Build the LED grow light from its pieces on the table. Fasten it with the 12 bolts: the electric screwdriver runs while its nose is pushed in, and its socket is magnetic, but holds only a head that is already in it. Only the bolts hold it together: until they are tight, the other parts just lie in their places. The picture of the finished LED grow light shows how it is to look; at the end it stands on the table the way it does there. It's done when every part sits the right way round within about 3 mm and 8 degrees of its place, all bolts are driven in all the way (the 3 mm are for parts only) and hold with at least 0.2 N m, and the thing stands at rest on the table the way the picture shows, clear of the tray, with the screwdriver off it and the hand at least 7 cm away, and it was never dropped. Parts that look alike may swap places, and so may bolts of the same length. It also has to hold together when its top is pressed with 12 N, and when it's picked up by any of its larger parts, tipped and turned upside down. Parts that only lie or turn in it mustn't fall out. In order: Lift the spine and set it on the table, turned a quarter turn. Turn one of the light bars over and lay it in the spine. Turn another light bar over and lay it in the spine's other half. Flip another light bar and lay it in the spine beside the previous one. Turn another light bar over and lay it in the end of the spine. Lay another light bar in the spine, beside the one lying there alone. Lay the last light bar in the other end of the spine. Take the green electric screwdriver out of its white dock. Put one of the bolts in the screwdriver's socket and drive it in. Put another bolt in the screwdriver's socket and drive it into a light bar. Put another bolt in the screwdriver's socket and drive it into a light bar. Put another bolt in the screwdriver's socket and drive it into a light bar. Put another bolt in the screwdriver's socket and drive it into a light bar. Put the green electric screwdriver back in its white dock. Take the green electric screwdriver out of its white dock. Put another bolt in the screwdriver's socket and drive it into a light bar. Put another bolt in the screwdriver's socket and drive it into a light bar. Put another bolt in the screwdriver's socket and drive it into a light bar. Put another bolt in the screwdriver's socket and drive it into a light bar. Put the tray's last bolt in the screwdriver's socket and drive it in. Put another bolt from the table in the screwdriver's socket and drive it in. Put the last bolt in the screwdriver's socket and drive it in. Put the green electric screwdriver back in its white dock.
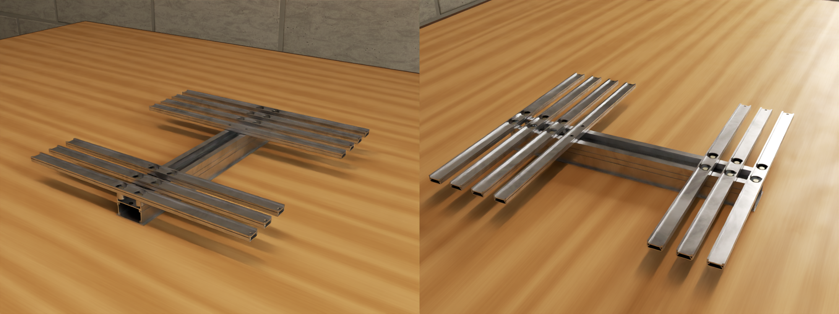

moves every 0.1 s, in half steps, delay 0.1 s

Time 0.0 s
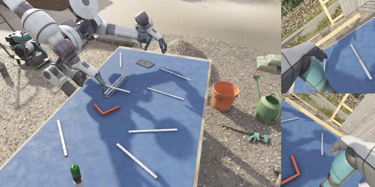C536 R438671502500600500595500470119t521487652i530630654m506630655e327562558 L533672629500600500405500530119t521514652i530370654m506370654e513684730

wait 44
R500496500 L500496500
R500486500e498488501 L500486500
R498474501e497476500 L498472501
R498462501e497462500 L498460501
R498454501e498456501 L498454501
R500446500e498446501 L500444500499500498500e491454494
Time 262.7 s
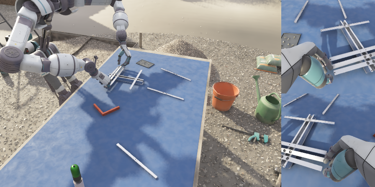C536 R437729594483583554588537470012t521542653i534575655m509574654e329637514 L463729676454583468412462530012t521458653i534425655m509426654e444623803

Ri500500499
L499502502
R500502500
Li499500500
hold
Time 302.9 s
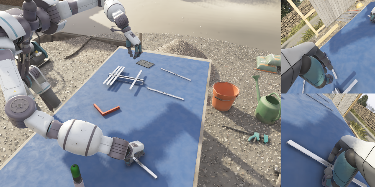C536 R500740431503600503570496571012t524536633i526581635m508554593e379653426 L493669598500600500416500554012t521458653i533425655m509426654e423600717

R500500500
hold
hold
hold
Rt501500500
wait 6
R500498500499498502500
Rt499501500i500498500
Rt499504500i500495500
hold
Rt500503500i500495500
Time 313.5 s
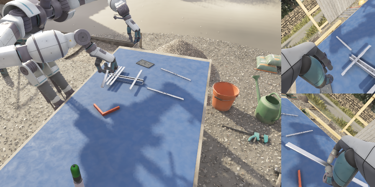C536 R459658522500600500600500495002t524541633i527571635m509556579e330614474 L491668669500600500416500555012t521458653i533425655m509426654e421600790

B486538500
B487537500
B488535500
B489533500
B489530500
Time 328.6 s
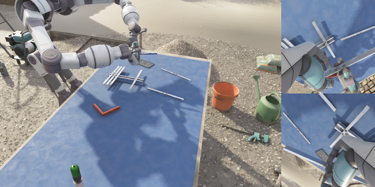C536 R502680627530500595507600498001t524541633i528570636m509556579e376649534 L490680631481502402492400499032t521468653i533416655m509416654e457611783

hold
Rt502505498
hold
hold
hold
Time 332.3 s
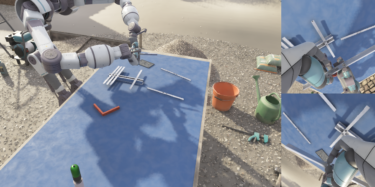C536 R502680627530500595507600498004t524539634i527571635m509556579e376649534 L490681631482502402492400499010t521459653i534429655m509429654e457611783

Rt500495500i499508500m500499506 Lm499505498
Rt500494500i499509500m500498509
Rt500497500i499507500m500498509
Ri499503500m500500507
Rt500501500m500501505
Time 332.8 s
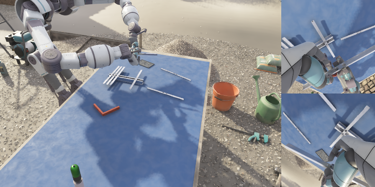C536 R502680627530500595507600498013t524534634i526582635m509553590e376649534 L490681631482502402492400499010t521459653i534429655m509429654e457611783

hold
hold
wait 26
R500500497 L502500501
R498500493 L502500507
R496500486 L503498515
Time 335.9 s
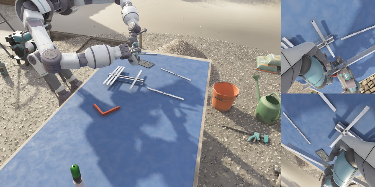C536 R502680626530500595507600498013t524534634i526582635m509554592e376648534 L490681632482502402492400499010t521459653i534429655m509429654e457611783

R492498472 L504498527
R487498459 L506498533500504497500e487500525
R483500445 L507498536500510490500
R480502440498498499500 L507496532502518481500
R475506436494494495500 L505496519506526474500
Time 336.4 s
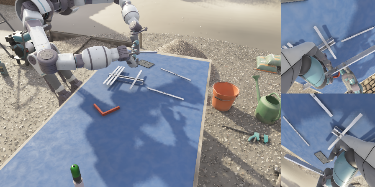C536 R498680614529501596508600497013t524534634i526582635m509554592e370648531 L491680640474505404483401499010t521459653i534429655m509429654e454611789

R469512433489488491500 L503496505508534465500
R462518436481480485500e468484476 L501494493509540458500
R455526438474472478500 L500494487508542455500
R452530442466466475500 L497494485508544455500
R447536444462464471500 L497494485510544454500e517478467
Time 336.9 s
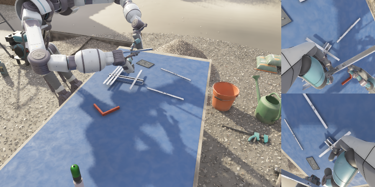C536 R488686600513515598524595482013t524534634i526582635m509554592e361645525 L490680639449524417453412503010t521459653i534429655m509429654e456610785

R445536447460462470500 L495494483510544454500
R444538449460460470500 L494492482510544454500
R444538449460460470500 L491494482508544455500
R445540450460460470500 L491492482508544455500m500505499e512472469
R444538452461462468500 L491492482510544454500
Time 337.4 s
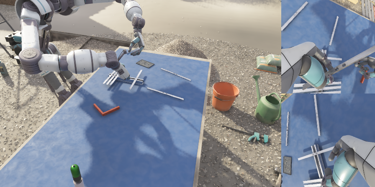C536 R471698585487552585560572465013t524534634i526582635m509554592e351641520 L488679635437556446424439524010t521459653i534429655m509428654e460604777

R443536453461462468500 L491492482510544454500
R441538452460462470500e442478479 L490494484510542454500
R445534457463464472500 L488494483508542455500
R452528464471470476500 L488494483508544455500e508468471
R462524471477476481500 L485496483510544454500
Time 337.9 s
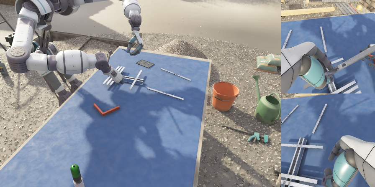C536 R459707574482576562583546468013t524534634i526582635m509554592e337637515 L486679633448580471420466548010t521459653i534429655m509428655e462597769

R475518480485484487500 L487494484510544454500
R486508489491490492500 L485494483508544455500m499505497
R494504495495496496500 L486496486508544455500
L485500487510544456500e503472477
L486498486507546459500m500505498
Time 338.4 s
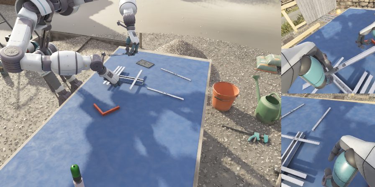C536 R455710571482583553589537472013t524534634i526582635m509554592e332636514 L484679630481598495438492578010t521459653i534429655m508429654e463590763

L484498485506548464500e501480483
L486498486503552471500
R502498501 L487498487501556480500
L490506490499556492500
L493500489500556497500
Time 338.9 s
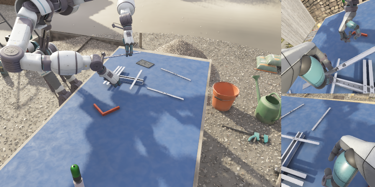C536 R455710571482583554589537472013t524534634i526582635m509554592e332636515 L481679627500600500475500597010t521459653i534430655m509429654e464589760

L495498488499560502500e508564496
L490500490500564503500
L490504490500564503500
L492508488499564502500
L492518488500564503500
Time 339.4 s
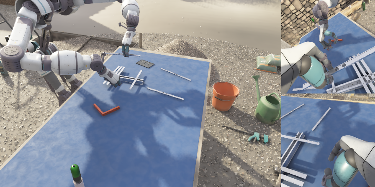C536 R455709571482583553589537472013t524534634i526582635m509554592e332635515 L479680624501600500529500596010t521459653i534430655m509429654e466605756

L490526487500564503500
L491536485502564501500e510550434
L493546486502564501500
L492552488502564501500e506540420
R500498500500500500500 L492554488502564501500
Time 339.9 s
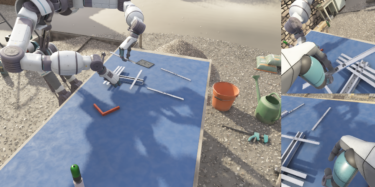C536 R455710571482583554589537472013t524534634i526582635m509554592e332636514 L477689621500600499576501565010t521459653i534430655m509429654e468618740

L492556488503564500500
L492558488503564500500e495532408
L492556488503564500500
L492556488503564500500
L489560488503564500500i499508498e488524410
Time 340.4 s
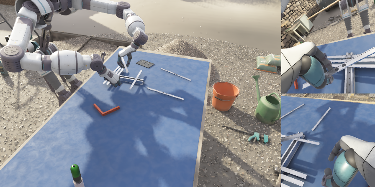C536 R455710571482583553588537472013t524534634i526582635m509554592e332635515 L475703618499600499599501515010t521459653i534430655m509429654e467627719

L492556488503562500500
L493554489504552498500
L494556492504542498500
L495552496503528497500e487516456
L498544499501518498500
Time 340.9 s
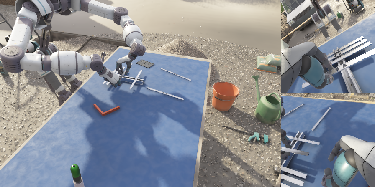C536 R455710571482583553588537472013t524534634i526582635m509554592e332636515 L473718616499600500596501471010t521459653i534430655m509429654e463633703

L500530500
L500522500
L500510500i498508497
hold
hold
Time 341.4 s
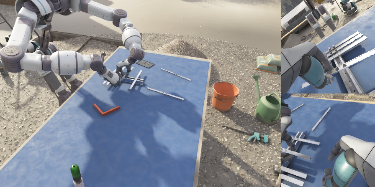C536 R455710571482583553588537472013t524534634i526582635m509554592e332636515 L473722615499600500595501469010t521459653i534430655m509429654e462635700

L499500502501500498500
hold
L500500500
hold
hold
hold
